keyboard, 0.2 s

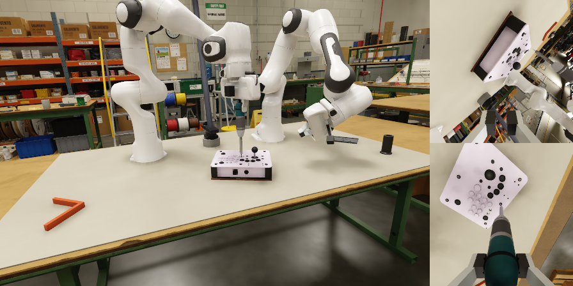R 84 132 872, 1 100 -1, 48 -1 -88, 34. L 345 260 949, -86 51 5, -45 -71 -54, 12. Camera 1172, -2 29 96, 100 5 0

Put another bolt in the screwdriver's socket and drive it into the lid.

R> f7 w1 x34 L> d30 f8 w32 k10 e7 l5 z3
